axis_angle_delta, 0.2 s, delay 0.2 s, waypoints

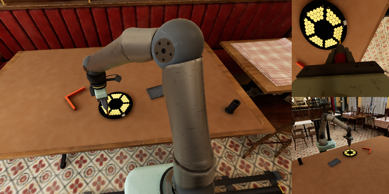R 430 303 121, -7 5 -100, -97 -25 5, 30. Base. Camera 6 139 652, 64 -7 -77, -12 -99 0

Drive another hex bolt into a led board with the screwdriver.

position: 0.1 -0.1 -0.2; rotation: -0.41 -0.88 -0.25 1.5; gripper: 0.0
base: 0.0 0.0 0.0
